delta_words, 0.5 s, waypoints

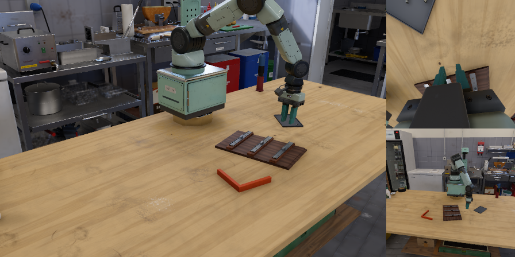R 398 566 1408, -6 100 -2, 73 3 -68, 26. Camera 647, 0 40 92, 100 0 0

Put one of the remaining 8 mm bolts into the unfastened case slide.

R right 39 down 25 away 137 tipnear 3 cw 6 tipleft 2 close 1
